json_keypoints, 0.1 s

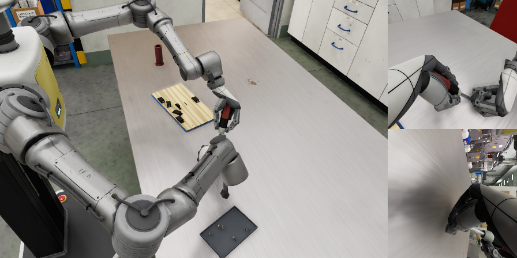R 613 -205 10, 53 53 -67, -71 71 0, 0, tips 19 45 122, 19 57 123, 7 48 69, -11 46 62. L 659 -149 105, -40 -43 -81, -90 35 26, 20, tips 15 -30 134, 25 -66 135, 7 -66 135, -11 -47 60. Base. Camera 327 -848 794, 22 70 -67, 95 -30 0
{"right": {"points": [550.3, -267.9, 90.2, 620.4, -211.9, 9.9, 606.3, -197.7, 10.0], "thumb": [18.8, 45.3, 122.0], "index": [19.4, 57.4, 123.3], "middle": [6.7, 47.9, 69.3], "ring": [-11.5, 45.7, 61.7]}, "left": {"points": [707.4, -97.8, 201.6, 641.1, -142.1, 109.9, 676.7, -156.1, 99.4], "thumb": [15.2, -30.0, 133.8], "index": [25.4, -65.9, 134.8], "middle": [7.0, -65.7, 134.8], "ring": [-11.0, -46.9, 60.2]}, "base": [0.0, 0.0, 0.000]}

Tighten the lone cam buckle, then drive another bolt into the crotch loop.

{"right": {"points": [550.9, -267.1, 92.0, 621.2, -211.1, 11.9, 607.1, -196.9, 11.9], "thumb": [18.6, 49.3, 120.7], "index": [19.7, 54.3, 121.7], "ring": [-11.5, 45.7, 61.6]}, "left": {"points": [705.1, -100.8, 197.6, 645.5, -147.6, 103.8, 667.7, -156.4, 97.3], "thumb": [7.2, -59.9, 122.9], "index": [22.5, -50.6, 128.8], "middle": [6.1, -53.8, 128.9], "ring": [-11.0, -47.0, 60.2]}}
